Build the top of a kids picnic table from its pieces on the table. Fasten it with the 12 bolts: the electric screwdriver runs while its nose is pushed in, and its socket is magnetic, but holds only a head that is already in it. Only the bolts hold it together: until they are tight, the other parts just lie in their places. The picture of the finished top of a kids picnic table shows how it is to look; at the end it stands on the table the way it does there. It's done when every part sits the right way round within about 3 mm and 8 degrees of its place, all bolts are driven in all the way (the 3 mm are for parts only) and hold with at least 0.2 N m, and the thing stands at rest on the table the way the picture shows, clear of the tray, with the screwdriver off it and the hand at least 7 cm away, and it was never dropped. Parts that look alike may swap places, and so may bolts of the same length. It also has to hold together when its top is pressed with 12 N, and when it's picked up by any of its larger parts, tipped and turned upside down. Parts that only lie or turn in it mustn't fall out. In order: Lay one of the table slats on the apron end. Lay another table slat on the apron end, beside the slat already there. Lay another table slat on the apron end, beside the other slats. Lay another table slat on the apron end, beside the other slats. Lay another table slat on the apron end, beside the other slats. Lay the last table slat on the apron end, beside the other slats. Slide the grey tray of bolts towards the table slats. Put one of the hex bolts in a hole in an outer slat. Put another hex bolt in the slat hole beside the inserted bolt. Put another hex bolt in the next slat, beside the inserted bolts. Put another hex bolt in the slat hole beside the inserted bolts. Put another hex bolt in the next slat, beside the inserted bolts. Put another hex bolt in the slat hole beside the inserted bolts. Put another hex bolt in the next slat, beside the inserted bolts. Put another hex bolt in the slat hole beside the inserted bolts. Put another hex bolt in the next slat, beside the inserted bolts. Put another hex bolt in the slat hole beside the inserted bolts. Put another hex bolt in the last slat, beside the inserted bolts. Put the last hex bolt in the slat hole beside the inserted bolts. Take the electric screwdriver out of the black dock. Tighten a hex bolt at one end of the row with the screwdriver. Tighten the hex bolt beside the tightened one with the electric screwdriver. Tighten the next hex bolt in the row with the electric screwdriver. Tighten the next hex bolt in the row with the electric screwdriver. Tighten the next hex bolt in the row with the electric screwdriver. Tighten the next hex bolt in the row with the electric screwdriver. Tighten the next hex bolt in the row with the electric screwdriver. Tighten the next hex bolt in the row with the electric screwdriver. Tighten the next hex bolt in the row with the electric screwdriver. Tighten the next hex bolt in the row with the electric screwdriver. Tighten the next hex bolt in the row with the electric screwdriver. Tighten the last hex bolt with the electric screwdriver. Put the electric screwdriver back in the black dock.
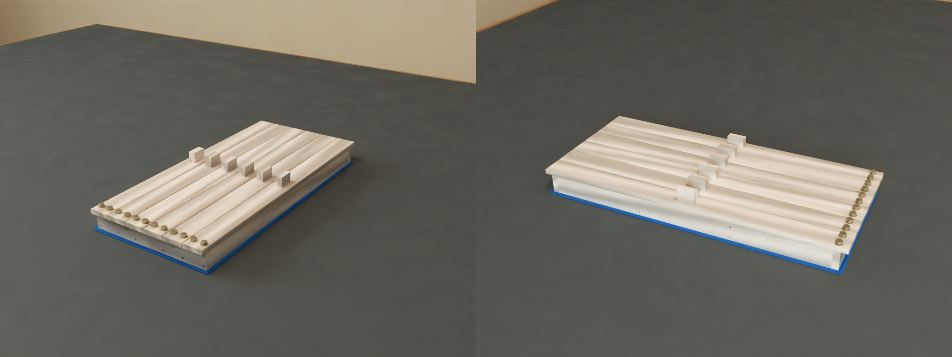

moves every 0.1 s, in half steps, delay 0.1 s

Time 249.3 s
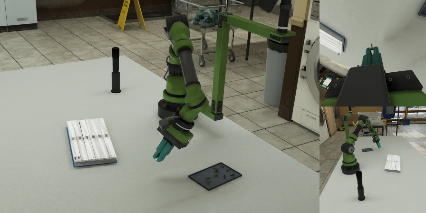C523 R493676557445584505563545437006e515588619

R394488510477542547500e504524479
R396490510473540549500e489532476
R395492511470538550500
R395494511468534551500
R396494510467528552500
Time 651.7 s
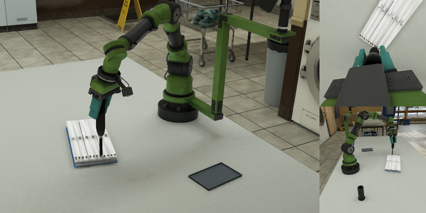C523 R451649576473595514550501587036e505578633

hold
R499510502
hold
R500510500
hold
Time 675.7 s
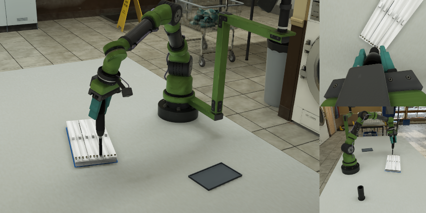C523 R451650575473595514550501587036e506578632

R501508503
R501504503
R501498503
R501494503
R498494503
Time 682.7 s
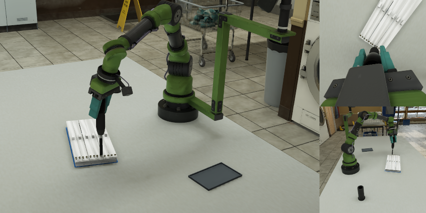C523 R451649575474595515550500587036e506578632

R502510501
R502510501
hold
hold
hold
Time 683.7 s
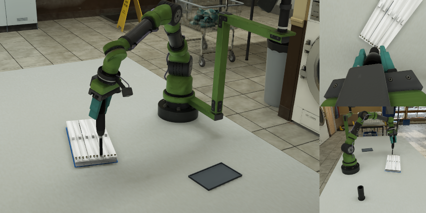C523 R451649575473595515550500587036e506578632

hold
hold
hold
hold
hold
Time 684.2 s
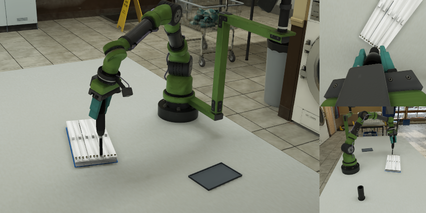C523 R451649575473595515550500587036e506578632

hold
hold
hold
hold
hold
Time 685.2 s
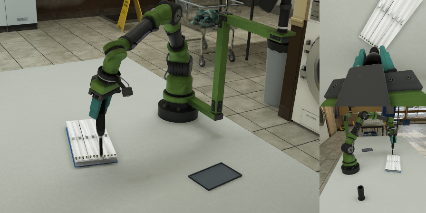C523 R451649575473595514550501587036e506578632

R502510504
hold
hold
R501510503
R499510502
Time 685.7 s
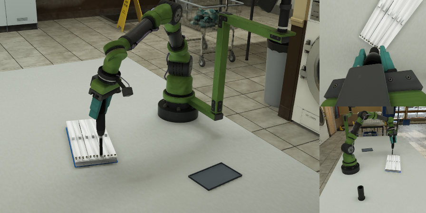C523 R451650576473595514550501587036e506578632

hold
R499510502
R500510500
hold
R502508501
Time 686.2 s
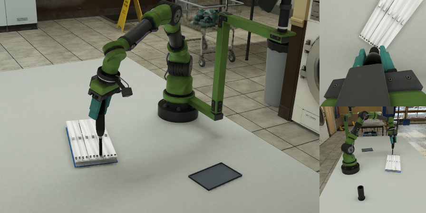C523 R451650575474595515550500587036e506579631

hold
R503508502
R503510502
R505510503
hold
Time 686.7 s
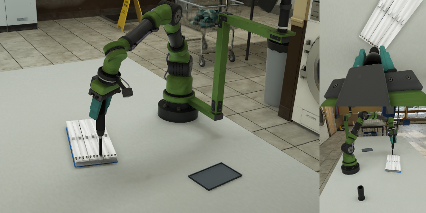C523 R451650575473595514550501587036e506578632

R502508504
R501510503
hold
R501510503
hold
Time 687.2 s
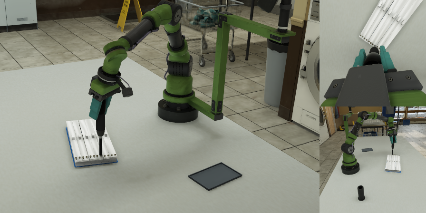C523 R451650575473595514550501587036e506578632

hold
hold
hold
hold
hold
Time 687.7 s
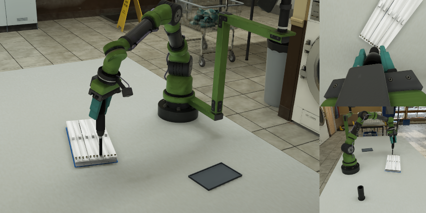C523 R451650575473595514550501587036e506578632

hold
hold
hold
hold
hold
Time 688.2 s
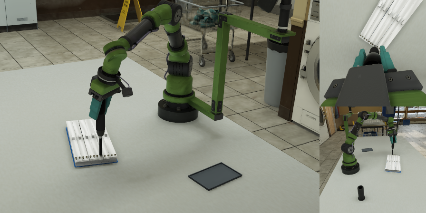C523 R451650575473595514550501587036e506578632

hold
hold
hold
hold
hold
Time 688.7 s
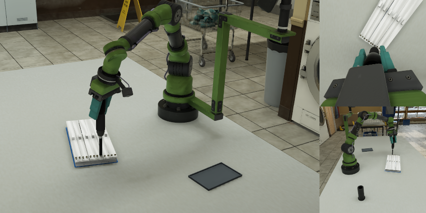C523 R451650575473595514550501587036e506578632

hold
R505510503
R507510504
R504510505
R501510506
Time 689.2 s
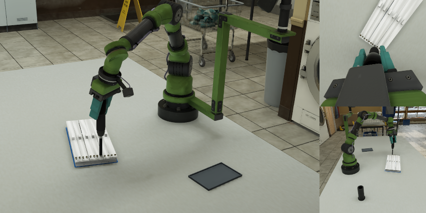C523 R451650575473595514550502587036e507578632

R500510507
R498510506
R498510503
R496510502
R497510501
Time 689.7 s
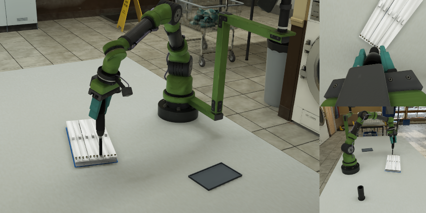C523 R451650575474596514550501587036e506578632

hold
R500510500
R501510498
R503510499
R504508500
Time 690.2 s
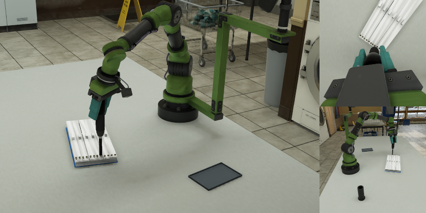C523 R451650575474595515550500587036e506579631

R506508502
R505510503
R506510506
hold
R502510504
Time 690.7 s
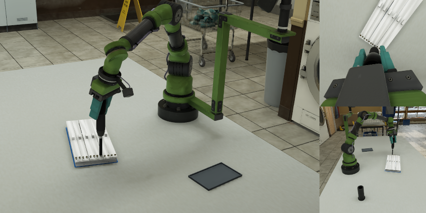C523 R451650575473595514550502587036e507578632

R499510502
hold
hold
hold
hold
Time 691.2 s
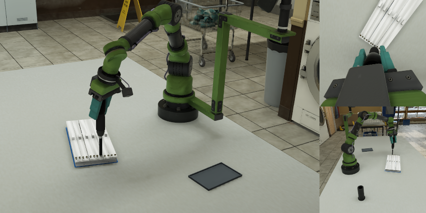C523 R451650575473595514550501587036e506578632

hold
hold
hold
hold
hold
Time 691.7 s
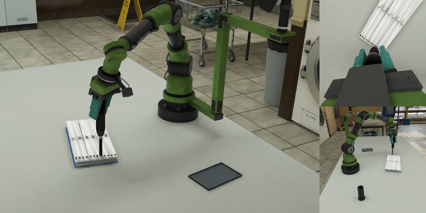C523 R451650575473595514550501587036e506578632

hold
hold
hold
hold
hold
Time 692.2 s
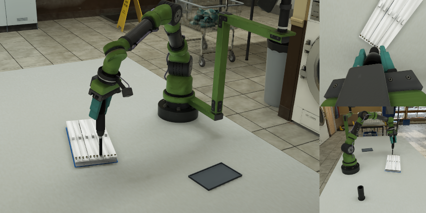C523 R451650575473595514550501587036e506578632

hold
hold
hold
hold
hold
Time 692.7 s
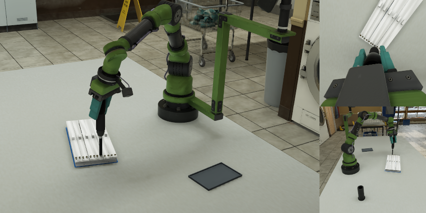C523 R451650575473595514550501587036e506578632

hold
hold
hold
hold
hold
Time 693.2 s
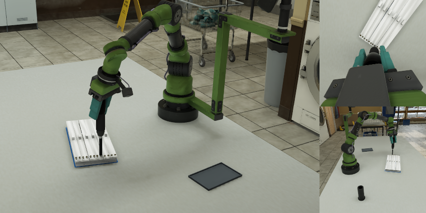C523 R451650575473595514550501587036e506578632

hold
hold
hold
hold
hold
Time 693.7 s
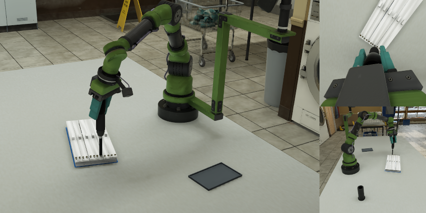C523 R451650575473595514550501587036e506578632

hold
hold
hold
hold
hold
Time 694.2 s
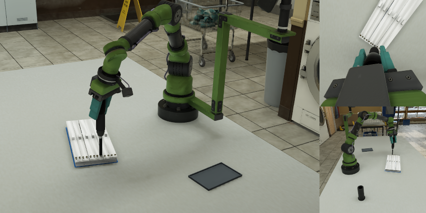C523 R451650575473595514550501587036e506578632

hold
hold
hold
hold
hold
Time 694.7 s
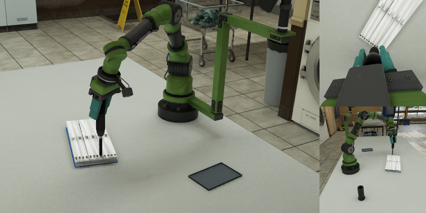C523 R451650575473595514550501587036e506578632

hold
hold
hold
hold
hold
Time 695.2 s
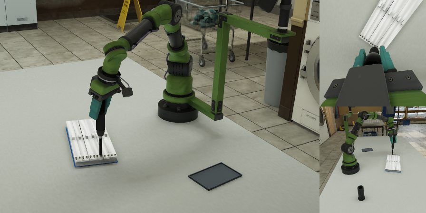C523 R451650575473595514550501587036e506578632

hold
hold
hold
hold
hold
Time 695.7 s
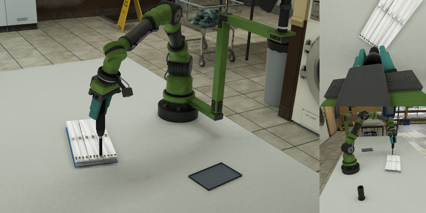C523 R451650575473595514550501587036e506578632

hold
hold
hold
hold
hold
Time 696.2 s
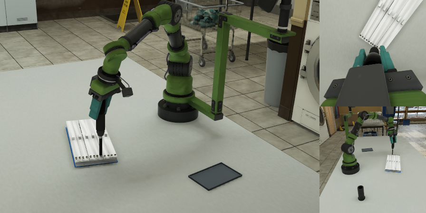C523 R451650575473595514550501587036e506578632

hold
hold
hold
hold
hold
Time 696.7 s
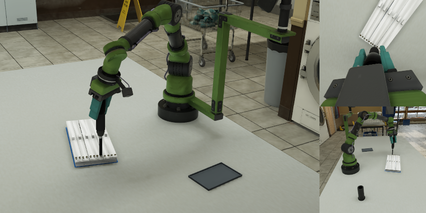C523 R451650575473595514550501587036e506578632

hold
hold
hold
hold
hold
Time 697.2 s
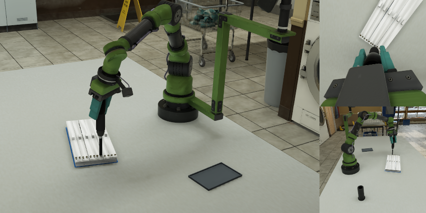C523 R451650575473595514550501587036e506578632

hold
hold
hold
hold
hold
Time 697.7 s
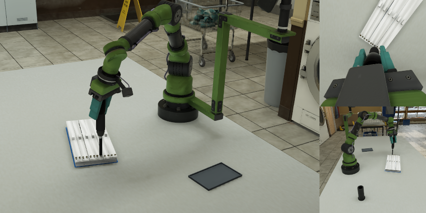C523 R451650575473595514550501587036e506578632

hold
hold
hold
hold
hold
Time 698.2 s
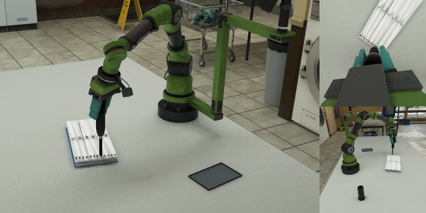C523 R451650575473595514550501587036e506578632

hold
hold
hold
hold
hold
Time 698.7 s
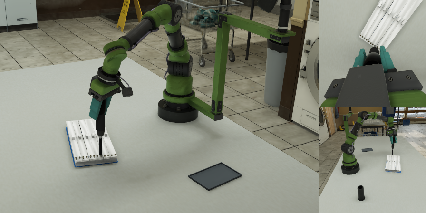C523 R451650575473595514550501587036e506578632

hold
hold
hold
hold
hold
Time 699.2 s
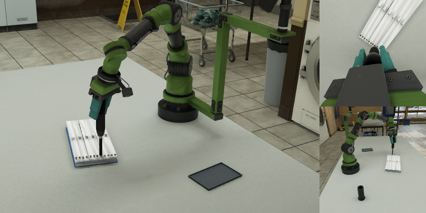C523 R451650575473595514550501587036e506578632

hold
hold
hold
R501504503
R500498500
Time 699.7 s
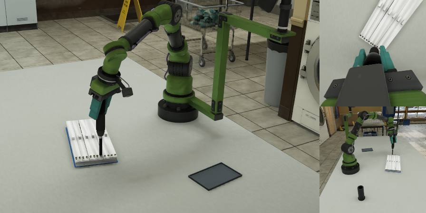C523 R451649575473595514550501587036e506578632

R498496499
R498496499
R497494498
R497492498
R500492500
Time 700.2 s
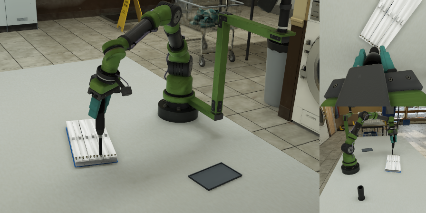C523 R450648575474595516550499587036e506579631

R502494504
R503498502
R502500501
hold
R502500501
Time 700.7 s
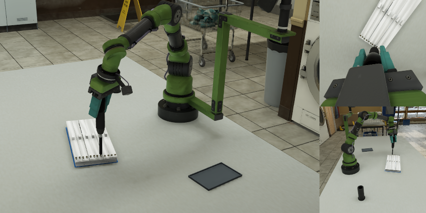C523 R451648575474595515550500587036e506579631

hold
R502500501
R502500501
hold
hold
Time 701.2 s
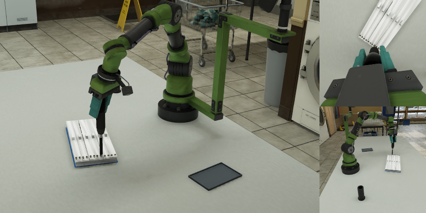C523 R451648576474595515550500587036e506578632

R502498501
hold
R502498501
hold
R502500501
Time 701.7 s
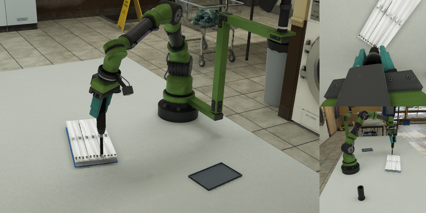C523 R451648576474595515550500587036e506578632

hold
hold
hold
hold
R500498500
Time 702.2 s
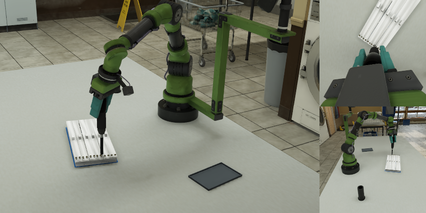C523 R451649576474595515550500587036e506578632

R500496500
R501494498
R500492500
R496494500
R490496501
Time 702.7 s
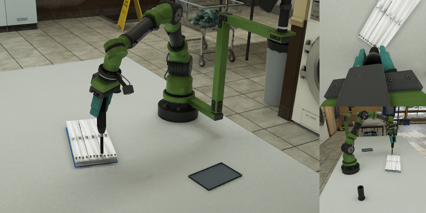C523 R451648576474595515550500587036e507578632

R489498502
R489498502
R493498500
R497498501
hold
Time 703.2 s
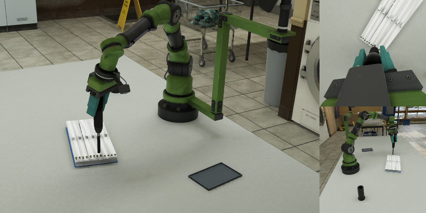C523 R449647576474595515550500587036e505578632

hold
hold
hold
hold
hold
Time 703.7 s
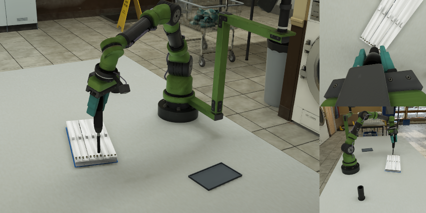C523 R449647576474595515550500587036e505578632

hold
hold
hold
hold
hold
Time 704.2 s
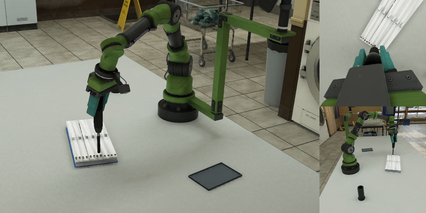C523 R449647576474595515550500587036e505578632

hold
hold
hold
hold
hold
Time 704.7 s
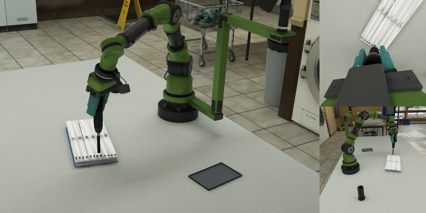C523 R449647576474595515550500587036e505578632

hold
hold
hold
hold
hold
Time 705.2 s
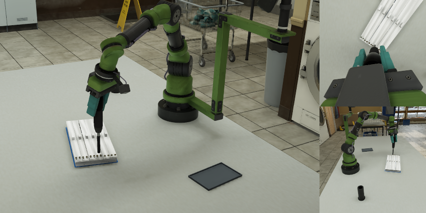C523 R449647576474595515550500587036e505578632

hold
hold
hold
hold
hold
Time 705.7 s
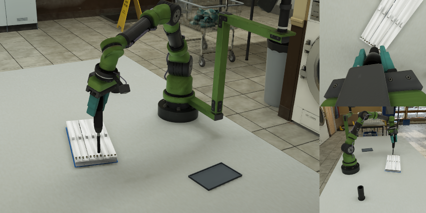C523 R449647576474595515550500587036e505578632

hold
hold
hold
hold
hold
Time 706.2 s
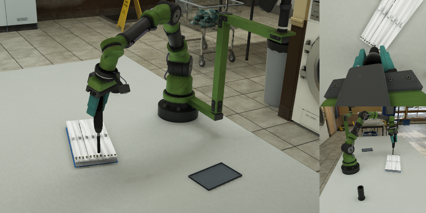C523 R449647576474595515550500587036e505578632

hold
hold
hold
hold
hold
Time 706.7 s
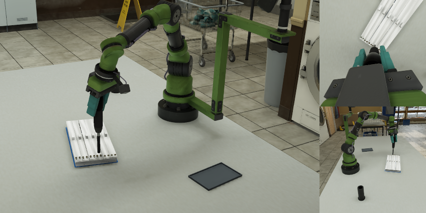C523 R449647576474595515550500587036e505578632

hold
hold
hold
hold
hold
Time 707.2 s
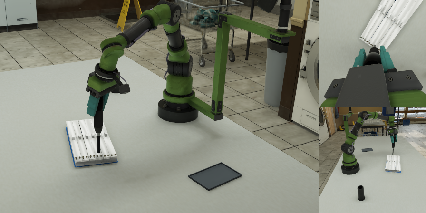C523 R449647576474595515550500587036e505578632

hold
hold
hold
hold
hold
